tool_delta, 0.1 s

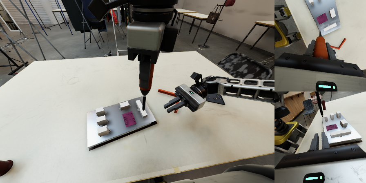R 127 317 211, -89 26 -38, -38 4 92, 11. L 24 146 189, 0 100 1, 30 -1 95, 34. Base. Head -8 46. Camera 441, 0 72 69, 100 0 0

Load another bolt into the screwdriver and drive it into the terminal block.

R479508455498484514500 L547489512501501505466
